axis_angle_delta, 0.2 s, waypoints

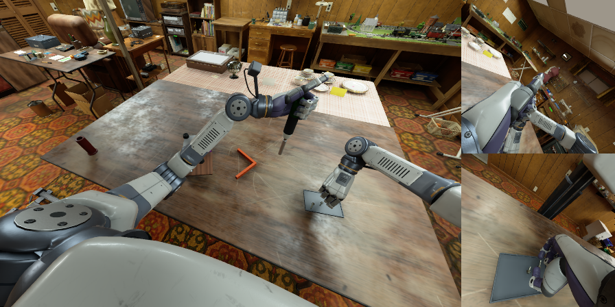R 516 -227 61, 0 0 -100, -96 27 0, 9, tips 17 30 106, 18 64 108, 6 44 74, -10 40 66, -21 40 59. L 533 -62 416, -26 -96 -4, -96 26 -4, 0, tips 65 -95 80, 23 -36 61, 5 -31 62, -11 -29 60, -28 -41 72. Base. Head 22 49. Camera 122 29 652, 60 24 -76, 37 -93 0

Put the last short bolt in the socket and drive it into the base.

right position: -0.2 0.5 -0.7; rotation: 0.00 0.00 1.00 9.5; gripper: 0.9; thumb: 0.0 0.0 0.0; index: 0.0 -0.1 0.0; middle: 0.0 0.0 0.0; little: -0.1 0.0 0.0
left position: 0.0 0.0 0.1; rotation: 0.95 -0.31 -0.08 0.4; thumb: 0.0 0.0 0.0; index: -0.1 -0.3 -0.2; middle: 0.0 -0.5 -0.6; ring: 0.0 -0.4 -0.5; little: 0.0 0.0 -0.2
head: -0.1 0.0
